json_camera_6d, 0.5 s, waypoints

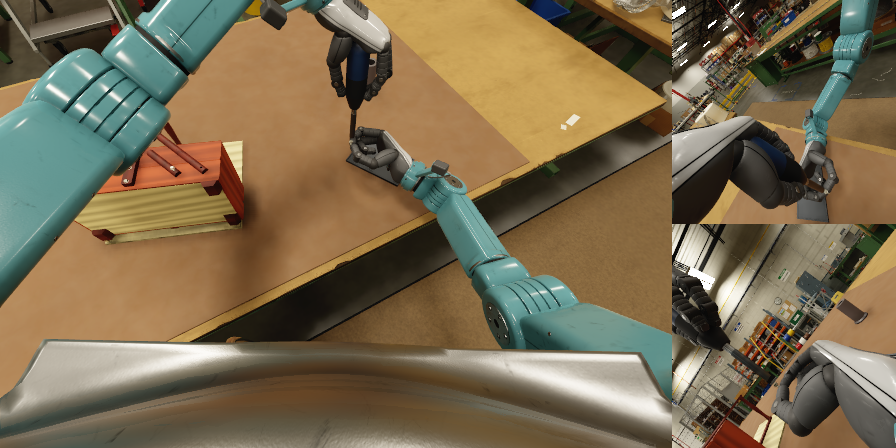R 23 -160 599, -98 0 -18, -9 -88 46, 0, tips 18 41 105, 19 53 107, 7 45 63. L 39 -221 481, 1 48 88, -100 -3 2, 28, tips 14 -19 124, 23 -61 125, 6 -61 125. Base. Camera 1352, 0 -46 -89
{"right": {"position": [0.023, -0.160, 0.599], "rotation": [0.158, -0.466, -0.870, -0.086, -0.885, 0.458], "gripper": 0.000, "thumb": [0.018, 0.041, 0.105], "index": [0.019, 0.053, 0.107], "middle": [0.007, 0.045, 0.063]}, "left": {"position": [0.039, -0.221, 0.481], "rotation": [-0.037, 0.876, -0.481, -0.999, -0.030, 0.022], "gripper": 0.028, "thumb": [0.014, -0.019, 0.124], "index": [0.023, -0.061, 0.125], "middle": [0.006, -0.061, 0.125]}, "base": [0.000, 0.000, 0.000]}

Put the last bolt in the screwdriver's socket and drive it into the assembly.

{"right": {"position": [0.023, -0.160, 0.599], "rotation": [0.158, -0.466, -0.870, -0.086, -0.885, 0.458], "gripper": 0.000, "thumb": [0.019, 0.045, 0.103], "index": [0.020, 0.048, 0.104], "middle": [0.007, 0.045, 0.063]}, "left": {"position": [0.037, -0.217, 0.487], "rotation": [-0.033, 0.876, -0.482, -0.999, -0.030, 0.015], "gripper": 0.012, "thumb": [0.014, -0.033, 0.122], "index": [0.021, -0.053, 0.122], "middle": [0.006, -0.053, 0.120]}, "base": [0.000, 0.000, 0.000]}
